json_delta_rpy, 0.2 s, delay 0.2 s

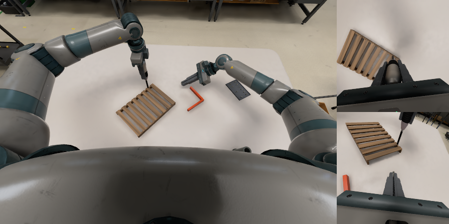R 618 -87 65, 2 72 -70, 99 11 13, 2. L 604 151 161, 1 0 -100, 100 -3 1, 36. Base. Camera 116 1 708, 42 1 -91, 2 -100 0

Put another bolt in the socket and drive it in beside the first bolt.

{"right": {"position": {"x": -1.3, "y": 40.8, "z": 1.9}, "rotation": {"roll": 5.5, "pitch": 2.4, "yaw": -1.3}, "grip": 0.03}, "left": {"position": {"x": 0.0, "y": 0.4, "z": -0.1}, "grip": 0.00}}
